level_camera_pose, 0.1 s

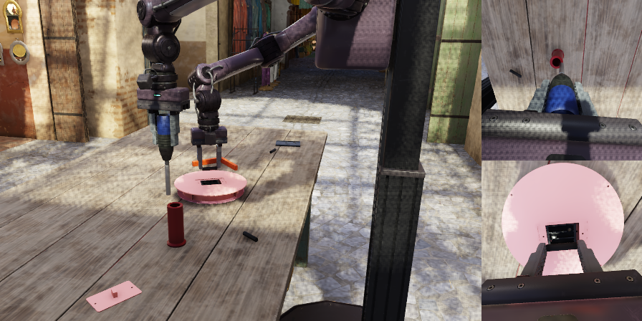R -98 416 1296, 1 100 0, 98 -1 22, 48. L -174 245 950, 0 100 0, -94 0 34, 37. Base. Camera 1273, 0 30 96, 100 -1 0
R476604574501600500598499522048 L457561487500600500406500534037 B500500500

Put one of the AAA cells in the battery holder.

R476604575501600500598499522042 L457561488500600500406500534000 B500499500
